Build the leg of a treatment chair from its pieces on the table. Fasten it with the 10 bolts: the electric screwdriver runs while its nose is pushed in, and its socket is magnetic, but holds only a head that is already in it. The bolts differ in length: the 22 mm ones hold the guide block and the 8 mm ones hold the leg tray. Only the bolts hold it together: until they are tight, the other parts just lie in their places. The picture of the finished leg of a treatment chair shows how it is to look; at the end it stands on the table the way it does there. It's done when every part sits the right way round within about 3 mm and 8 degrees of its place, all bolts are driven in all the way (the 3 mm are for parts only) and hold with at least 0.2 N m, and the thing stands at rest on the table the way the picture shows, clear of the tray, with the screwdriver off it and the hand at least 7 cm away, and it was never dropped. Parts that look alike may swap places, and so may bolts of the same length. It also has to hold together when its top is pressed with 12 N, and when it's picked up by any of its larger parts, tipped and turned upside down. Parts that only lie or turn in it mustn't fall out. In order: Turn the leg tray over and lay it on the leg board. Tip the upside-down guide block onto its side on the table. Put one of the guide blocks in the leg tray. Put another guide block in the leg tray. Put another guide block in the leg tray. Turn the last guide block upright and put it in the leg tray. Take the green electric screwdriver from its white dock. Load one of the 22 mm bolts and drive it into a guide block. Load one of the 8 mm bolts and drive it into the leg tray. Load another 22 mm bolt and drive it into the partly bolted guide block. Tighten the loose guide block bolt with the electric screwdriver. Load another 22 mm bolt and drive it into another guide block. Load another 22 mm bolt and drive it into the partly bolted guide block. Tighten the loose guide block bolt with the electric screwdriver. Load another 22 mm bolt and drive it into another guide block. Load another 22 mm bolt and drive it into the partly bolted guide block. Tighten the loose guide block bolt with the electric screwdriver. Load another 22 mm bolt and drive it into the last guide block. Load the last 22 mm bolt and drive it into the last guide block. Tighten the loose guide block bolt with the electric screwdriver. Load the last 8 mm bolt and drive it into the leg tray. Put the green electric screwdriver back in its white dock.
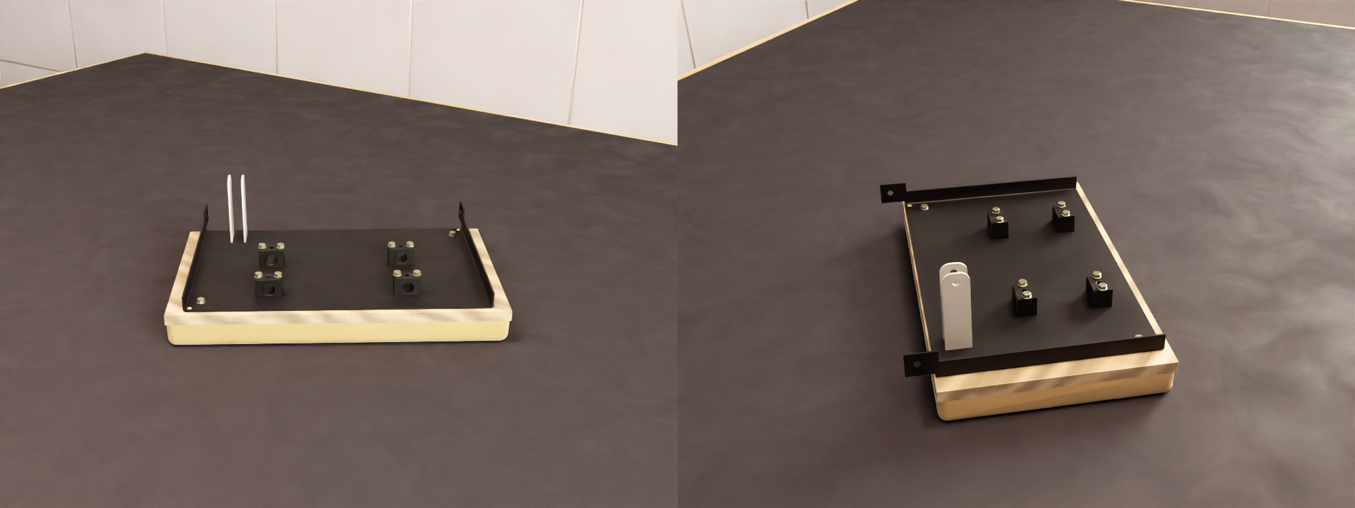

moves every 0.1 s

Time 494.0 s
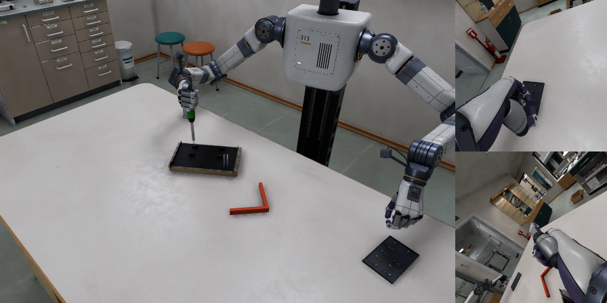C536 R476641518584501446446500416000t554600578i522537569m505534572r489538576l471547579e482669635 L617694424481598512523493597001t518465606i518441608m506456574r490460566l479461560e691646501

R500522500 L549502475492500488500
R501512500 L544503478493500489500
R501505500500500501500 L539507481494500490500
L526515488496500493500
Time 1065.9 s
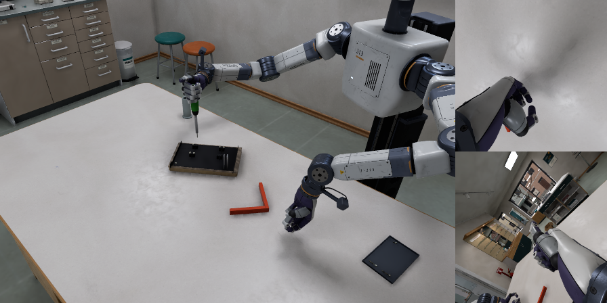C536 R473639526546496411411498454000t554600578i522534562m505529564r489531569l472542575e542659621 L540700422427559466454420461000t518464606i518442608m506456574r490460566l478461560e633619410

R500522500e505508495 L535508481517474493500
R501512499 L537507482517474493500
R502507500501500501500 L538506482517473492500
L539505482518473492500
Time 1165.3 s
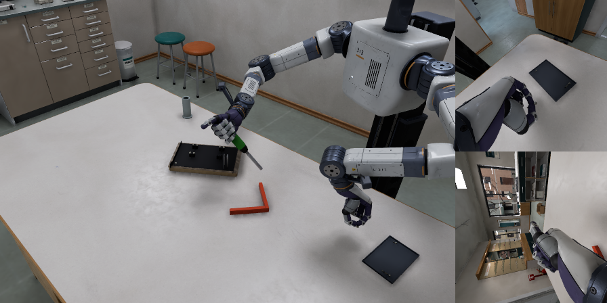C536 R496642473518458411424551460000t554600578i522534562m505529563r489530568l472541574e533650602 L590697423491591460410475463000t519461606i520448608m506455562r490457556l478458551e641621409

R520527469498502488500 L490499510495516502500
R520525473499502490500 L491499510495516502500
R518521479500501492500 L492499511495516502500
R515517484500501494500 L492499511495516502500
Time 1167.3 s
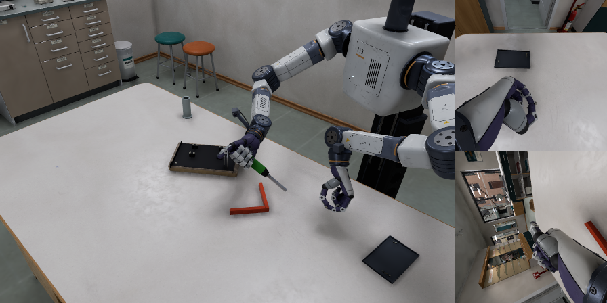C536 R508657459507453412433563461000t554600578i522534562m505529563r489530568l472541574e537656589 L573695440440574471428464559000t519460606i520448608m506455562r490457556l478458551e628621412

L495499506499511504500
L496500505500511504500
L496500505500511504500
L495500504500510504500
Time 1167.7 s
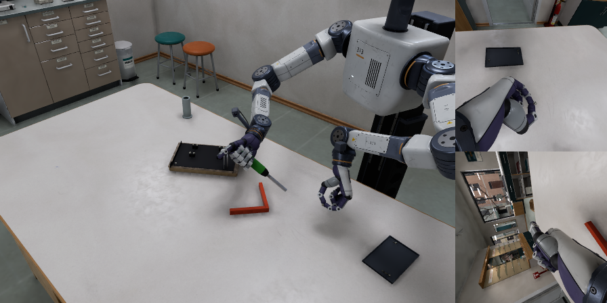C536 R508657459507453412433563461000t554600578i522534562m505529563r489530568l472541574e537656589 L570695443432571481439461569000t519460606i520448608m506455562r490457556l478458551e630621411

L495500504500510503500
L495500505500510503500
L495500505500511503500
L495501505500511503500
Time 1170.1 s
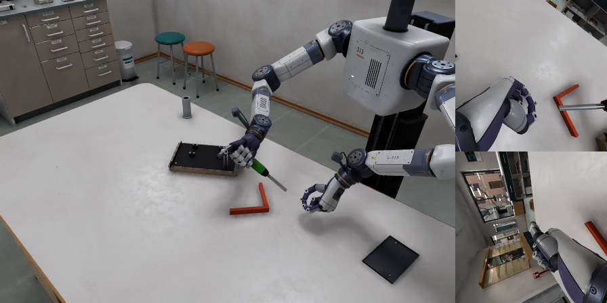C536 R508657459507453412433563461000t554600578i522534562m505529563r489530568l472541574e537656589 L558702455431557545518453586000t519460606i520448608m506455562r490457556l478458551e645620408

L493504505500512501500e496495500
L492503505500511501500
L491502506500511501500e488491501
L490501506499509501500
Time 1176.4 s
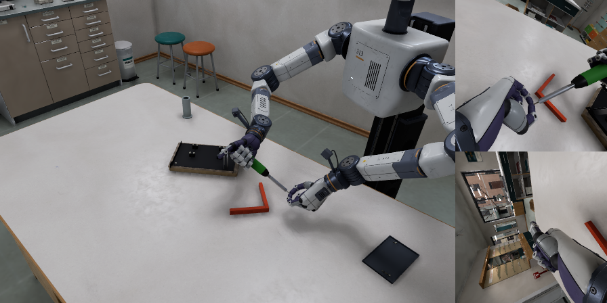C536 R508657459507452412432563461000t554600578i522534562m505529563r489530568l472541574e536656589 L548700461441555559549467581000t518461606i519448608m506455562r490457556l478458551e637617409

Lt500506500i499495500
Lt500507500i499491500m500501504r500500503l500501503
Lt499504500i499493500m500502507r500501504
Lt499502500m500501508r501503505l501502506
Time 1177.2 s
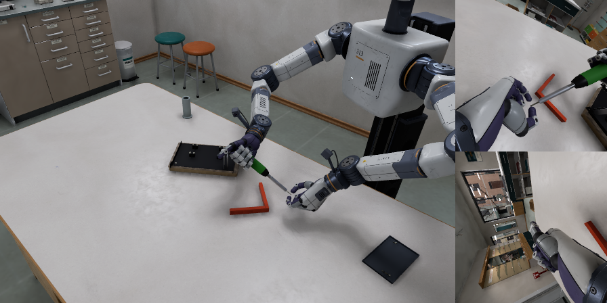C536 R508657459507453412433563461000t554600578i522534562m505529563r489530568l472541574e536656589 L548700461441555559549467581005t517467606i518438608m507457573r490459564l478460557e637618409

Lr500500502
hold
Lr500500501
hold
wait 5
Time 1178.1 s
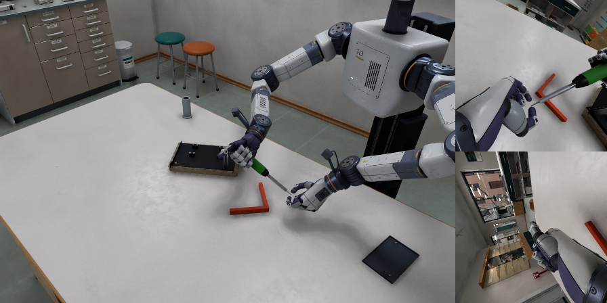C536 R508657459507453412433563461000t554600578i522534562m505529563r489530568l472541574e536656589 L548701460441555559549467581005t517467606i518438608m507456574r490459566l478461559e637618409

hold
hold
hold
hold
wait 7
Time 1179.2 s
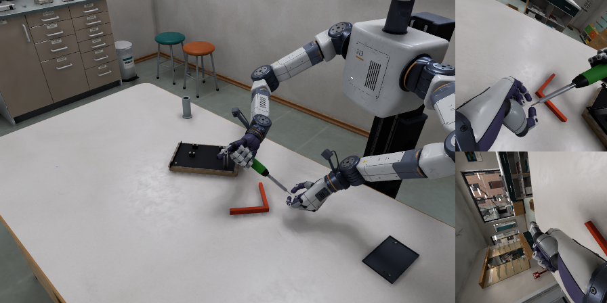C536 R508657459507453412433563461000t554600578i522534562m505529563r489530568l472541574e536656589 L548701461441555559549467581005t517467606i518438608m507456574r490459566l478461559e637618409

hold
hold
hold
hold
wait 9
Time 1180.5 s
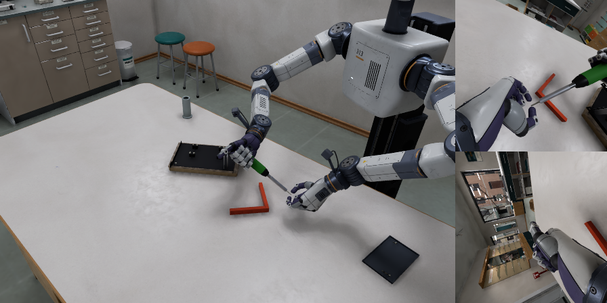C536 R508657459507453412433563461000t554600578i522534562m505529563r489530568l472541574e536656589 L548701461441555559549467581005t517467606i518438608m507456574r490459566l478461559e637618409

hold
hold
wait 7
R499499500 L501499500
R497497501 L503498498
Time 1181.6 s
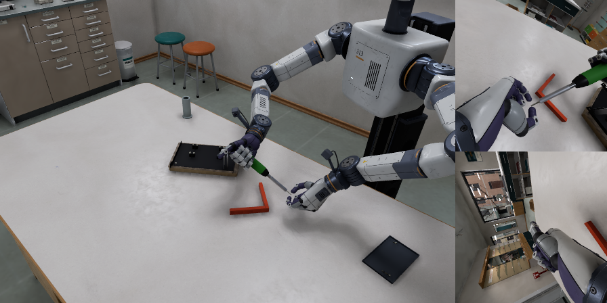C536 R508657459507453412433563461000t554600578i522534562m505529563r489530568l472541574e536656589 L548701461441555559549467581005t517467606i518438608m507456574r490459566l478461559e637618409

R493494502 L505496496
R489489506500500501500 L508495492501499501500
R486486512500498504500 L507493489503496501500
R487483524501495510500 L500493484507490501500
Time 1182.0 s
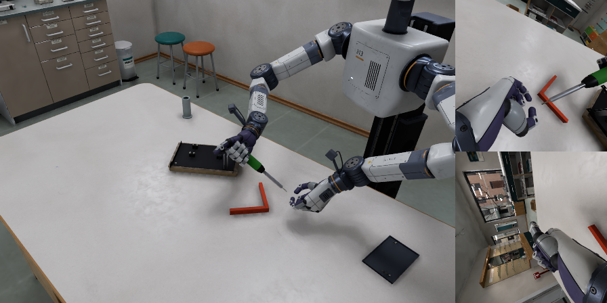C536 R505653461509453412431561460000t554600578i522534562m505529563r489530568l472541574e535655591 L551699458439554558548466581005t517467606i518438608m507456574r490459566l478461559e642617408

R489483535502492516500 L490493481512483501500t500499500
R490481544502491521500 L483494478516477502500t501496499i501505498m500500499r500500499
R490482548502490524500e530541524 L480493477518474503500t501490496i502510495m500500497r500500497l500500498
R490481550502489525500e525531519 L479494477518473503500t502485492i503514492l501500497
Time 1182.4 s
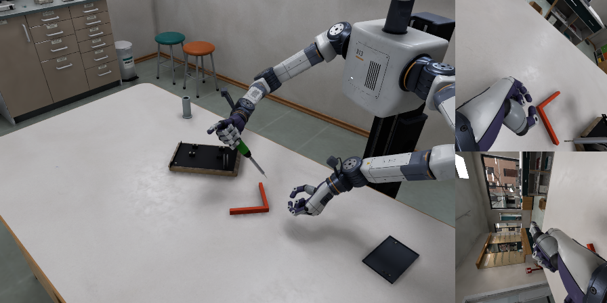C536 R502647474527458413424546454000t554600578i522534562m505529563r489530568l472541574e542665602 L546696450426544551529453583002t518465606i518440607m507456574r490459565l478461559e643619408

R492480550501489526500e514515517 L481495476519473502500t501487493i502511494m500500497r500500497
R492479550501488526500 L485497474519472502500t501493497i501505498m500500497r500500497l501499498
R493479549501488525500 L491498474519473501500t499506503i498494505m500500503r500500502l500500502
R493479547501489525500 L496500474519473501500t499507503r500500504
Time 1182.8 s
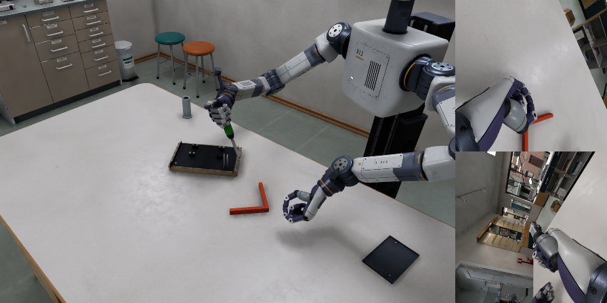C536 R499640496554477419420517442000t554600578i522534562m505529563r489530568l472541574e546668609 L538694439408530526498431572000t518458604i520447605m507456570r490459562l479460556e640621409

R494483544501490523500 L498500472519473501500i498495503l500500502
R496492535501491519500 L499501472519473502500l500500502
R497504523501494512500 L500501472519473502500
R499516510500496506500 L503503473519473501500
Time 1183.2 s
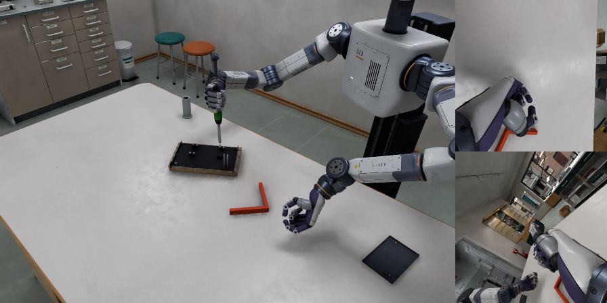C536 R498637509566492425425500434000t554600578i522534562m505529563r489530568l472541574e544666613 L537694428403525502480417551001t517465606i518442608m507456574r490459566l479460559e640622409

R500524503e504506499 L508505473520473500500
R501522500 L513507475520474500500
R500515500500500501500 L516507476519474500500
R501507500 L517507476519473500500
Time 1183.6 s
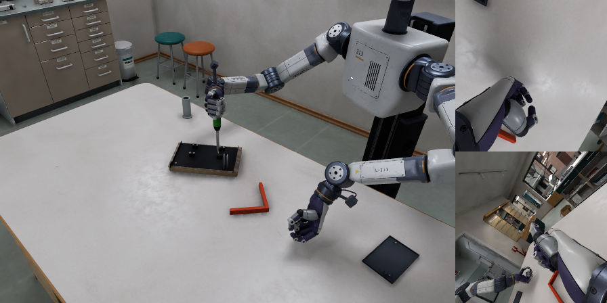C536 R497646511567494426426497433000t554600578i522534562m505529563r489530568l472541574e546668613 L542696416409529471467407513001t517465606i518442608m507456574r490459566l479460560e643623409

L517507476519473500500e507497499
L517507477519473500500
L519507478520474500500
R500500500 L523508481520474499500
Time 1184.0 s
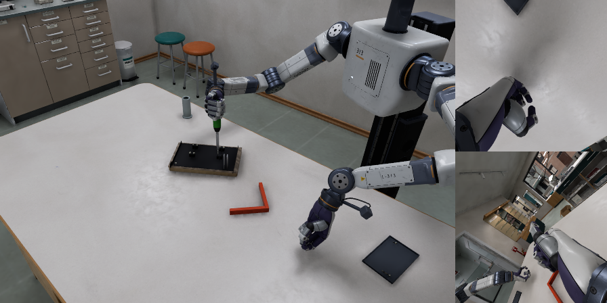C536 R498646511567494426426497433000t554600578i522534562m505529563r489530568l472541574e547668613 L549700406423539449469408476001t517465606i518442608m507456574r490459566l479460560e646622408

R500499500501500501500 L526507483520474499500
L528507485520473498500
L527507486520473499500
L528507486520473499500
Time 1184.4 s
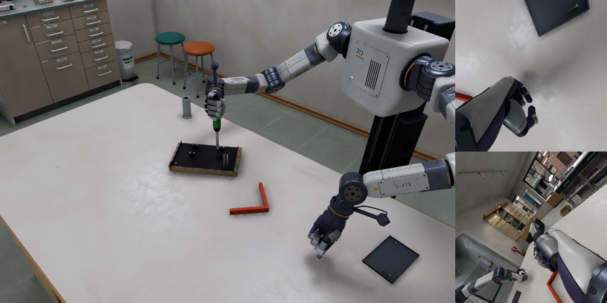C536 R498646511567495426426497433000t554600578i522534562m505529563r489530568l472541574e546668613 L560703399445556438482420444001t517465606i518442608m507456574r490459566l479460560e652622408

L528506486520474499500
L529504487520474498500
L530500490520474498500
L531498492521475499500
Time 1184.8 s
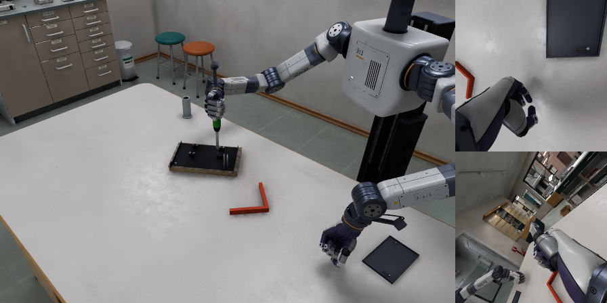C536 R498646511567495426426497433000t554600578i522534562m505529563r489530568l472541574e547668613 L571705395465571439501436424001t517465606i518442608m507456574r490459566l479460560e659621408

L532497492521475499500
L532496493521475499500
L531495493521474498500
L532491493522475499500
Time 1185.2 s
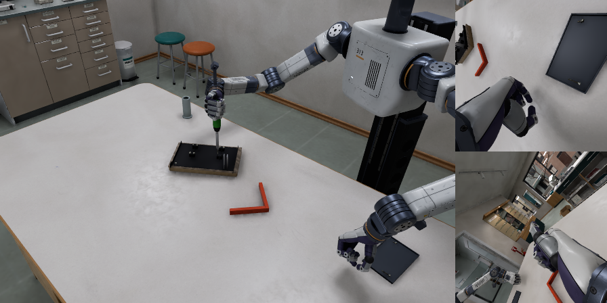C536 R498646511567495426426497433000t554600578i522534562m505529563r489530568l472541574e546668613 L585704392487589456533462414001t517465606i518442608m507456574r490459566l479460560e668620409

L533487494522475499500
L533483494522476500500
L532482495522477500500
L530485495521479500500
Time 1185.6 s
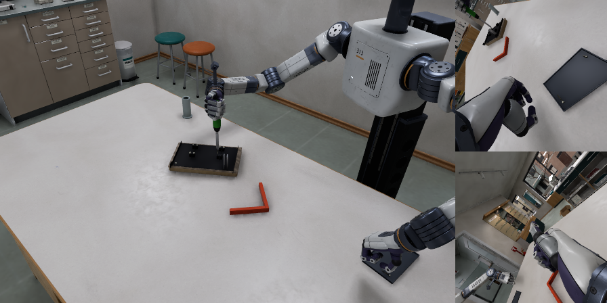C536 R498646511567495426426497433000t554600578i522534562m505529563r489530568l472541574e546668613 L598699391498598482560487421001t517465606i518442608m507456574r490459566l479460560e678618411

L527493495518482500500
L518506497512488500500
L509518498506494500500
L502522500
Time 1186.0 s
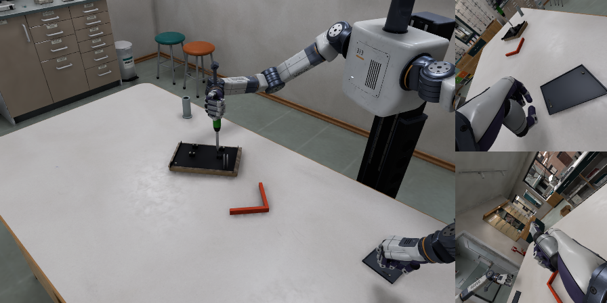C536 R498646511567495426426496433000t554600578i522534562m505529563r489530568l472541574e546668613 L606700390500600500573500432001t517465606i518442608m507456574r490459566l479460560e682617412

L500517500
L500509500
hold
L501501500
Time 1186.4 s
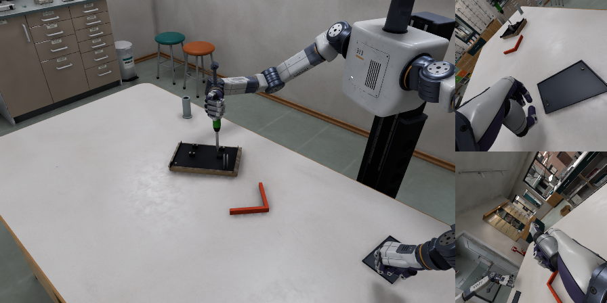C536 R498646511567495426426497433000t554600578i522534562m505529563r489530568l472541574e546668613 L606704390500600500574500432001t517465606i518442608m507456574r490459566l479460560e680618411

hold
hold
hold
hold
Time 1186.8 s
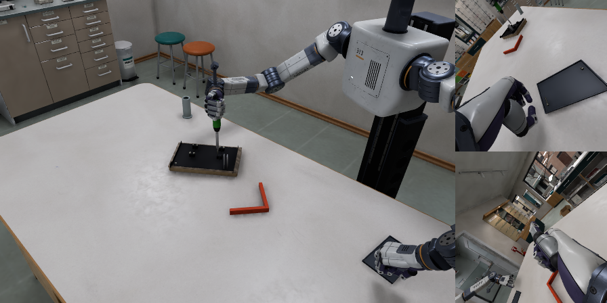C536 R498646511567495426426497433000t554600578i522534562m505529563r489530568l472541574e546668613 L606705390500600500574500432001t517465606i518442608m507456574r490459566l479460560e680618411

hold
hold
hold
hold
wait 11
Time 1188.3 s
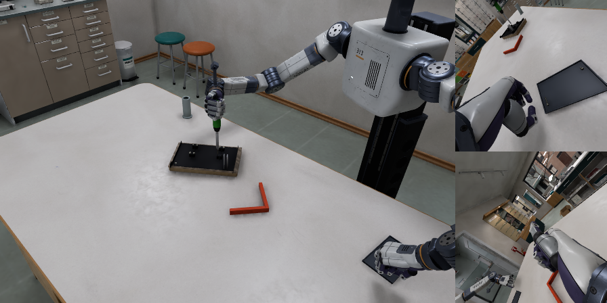C536 R498646511567495426426497433000t554600578i522534562m505529563r489530568l472541574e546668613 L606705390500600500574500432001t517465606i518442608m507456574r490459566l479460560e680618411

hold
hold
hold
hold
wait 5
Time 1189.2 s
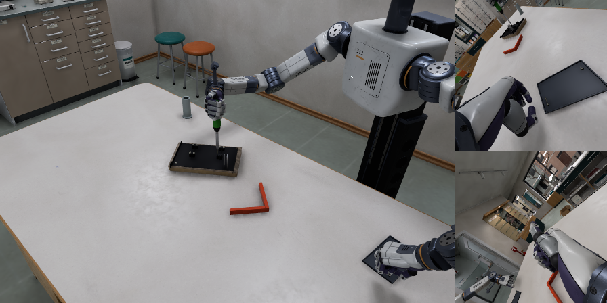C536 R498646511567495426426497433000t554600578i522534562m505529563r489530568l472541574e546668613 L606705390500600500574500432001t517465606i518442608m507456574r490459566l479460560e680618411

R500501500
R500503500
R500504500
R500502499
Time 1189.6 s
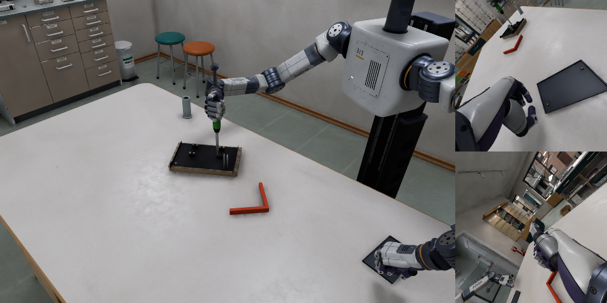C536 R497648511567495426426497433000t554600578i522534562m505529563r489530568l472541574e547668612 L606705390500600500574500432001t517465606i518442608m507456574r490459566l479460560e680618411

R501501499
R501501500
hold
hold
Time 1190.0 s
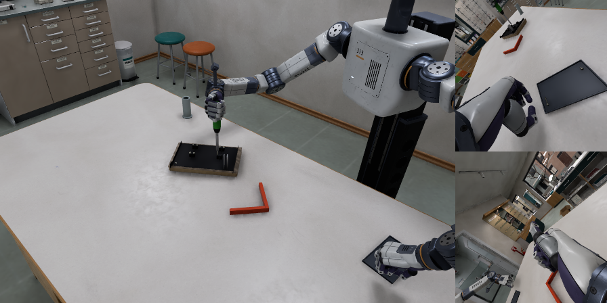C536 R498648511567495426426496433000t554600578i522534562m505529563r489530568l472541574e547668612 L606705390500600500574500432001t517465606i518442608m507456574r490459566l479460560e680618411

hold
R499500500
hold
hold
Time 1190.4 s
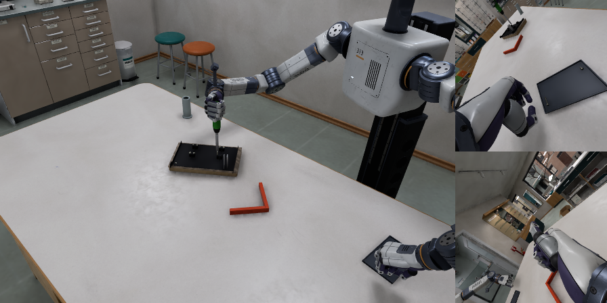C536 R497648511567495426426496433000t554600578i522534562m505529563r489530568l472541574e547668612 L606705390500600500574500432001t517465606i518442608m507456574r490459566l479460560e680618411

hold
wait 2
Re509517484
hold
hold
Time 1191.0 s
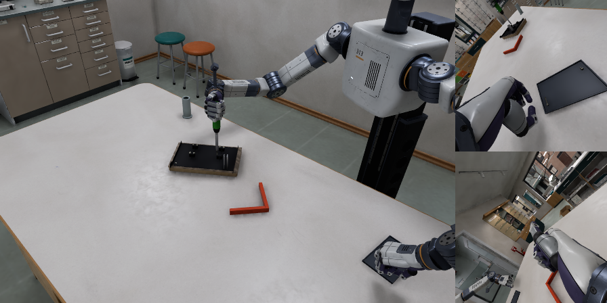C536 R497648511567495426426496433000t554600578i522534562m505529563r489530568l472541574e549672608 L606705390500600500574500432001t517465606i518442608m507456574r490459566l479460560e680619411

Rl500500499
hold
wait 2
L500500500
hold
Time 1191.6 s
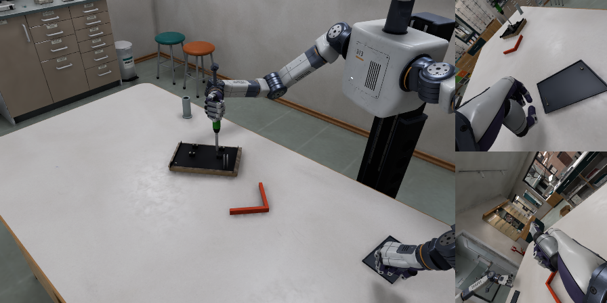C536 R497648511567495426426496433000t554600578i522534562m505529563r489530568l472541575e549672608 L606705390500600500574500432001t517465606i518442608m507456574r490459566l479460560e680619411

hold
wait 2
R501499499499500499500
hold
R502499500
